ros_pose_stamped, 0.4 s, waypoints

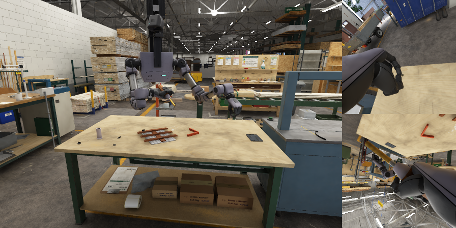R 523 23 1224, 20 81 55, -43 58 -69, 0, tips 36 62 103, 21 37 69, 5 35 69, -11 32 65, -25 29 62. L 601 446 1012, 0 0 -100, -99 -17 0, 0, tips 16 -41 107, 21 -52 109, 5 -44 67, -12 -41 60, -27 -39 54. Base. Camera 1745 -308 1384, -94 24 -26, 25 97 0
right_pose: {position: {x: 0.5232, y: 0.0225, z: 1.2239}, orientation: {x: -0.433, y: 0.191, z: 0.151, w: 0.868}}
right_gripper: {position: 0.0000}
right_thumb: {thumb_x: 0.0355, thumb_y: 0.0622, thumb_z: 0.1033}
right_index: {index_x: 0.0210, index_y: 0.0366, index_z: 0.0689}
right_middle: {middle_x: 0.0050, middle_y: 0.0354, middle_z: 0.0690}
right_ring: {ring_x: -0.0105, ring_y: 0.0315, ring_z: 0.0652}
right_little: {little_x: -0.0253, little_y: 0.0294, little_z: 0.0624}
left_pose: {position: {x: 0.6009, y: 0.4464, z: 1.0116}, orientation: {x: 0.765, y: -0.644, z: 0.003, w: 0.000}}
left_gripper: {position: 0.0000}
left_thumb: {thumb_x: 0.0156, thumb_y: -0.0406, thumb_z: 0.1075}
left_index: {index_x: 0.0213, index_y: -0.0519, index_z: 0.1089}
left_middle: {middle_x: 0.0050, middle_y: -0.0438, middle_z: 0.0673}
left_ring: {ring_x: -0.0115, ring_y: -0.0412, ring_z: 0.0598}
left_little: {little_x: -0.0274, little_y: -0.0388, little_z: 0.0537}
base: {forward: 0.0000, left: 0.0000, turn_left: 0.000}

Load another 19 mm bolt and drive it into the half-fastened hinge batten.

right_pose: {position: {x: 0.5211, y: 0.0246, z: 1.2239}, orientation: {x: -0.434, y: 0.193, z: 0.151, w: 0.867}}
right_thumb: {thumb_x: 0.0345, thumb_y: 0.0644, thumb_z: 0.1030}
right_index: {index_x: 0.0220, index_y: 0.0436, index_z: 0.0560}
right_middle: {middle_x: 0.0050, middle_y: 0.0455, middle_z: 0.0573}
right_ring: {ring_x: -0.0115, ring_y: 0.0405, ring_z: 0.0512}
right_little: {little_x: -0.0272, little_y: 0.0382, little_z: 0.0491}
left_pose: {position: {x: 0.5982, y: 0.4486, z: 1.0109}, orientation: {x: 0.765, y: -0.644, z: 0.001, w: 0.000}}
left_thumb: {thumb_x: 0.0166, thumb_y: -0.0430, thumb_z: 0.1064}
left_index: {index_x: 0.0213, index_y: -0.0482, index_z: 0.1067}
left_middle: {middle_x: 0.0050, middle_y: -0.0437, middle_z: 0.0670}
left_ring: {ring_x: -0.0115, ring_y: -0.0411, ring_z: 0.0599}
left_little: {little_x: -0.0272, little_y: -0.0388, little_z: 0.0532}
base: {forward: -0.0530, left: 0.0193, turn_left: 0.120}
